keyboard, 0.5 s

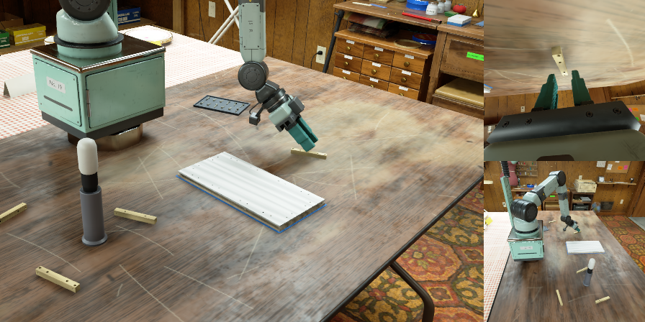R 201 618 1313, 68 70 -22, 30 0 95, 28. Camera 655, 2 46 89, 100 -5 0

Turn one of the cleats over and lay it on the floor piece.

> d2 f15 s1
